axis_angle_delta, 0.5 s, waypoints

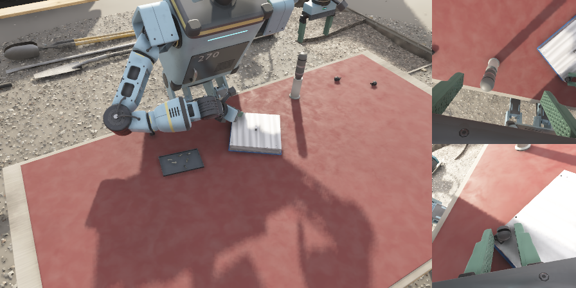R 297 -23 46, -29 77 -57, 94 35 -1, 30. L 339 267 327, 0 0 -100, 0 -100 0, 110. Base. Camera 1199 -614 909, -63 35 -70, 48 88 1

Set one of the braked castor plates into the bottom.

right position: 1.6 -3.0 4.6; rotation: -0.94 -0.35 -0.02 3.7
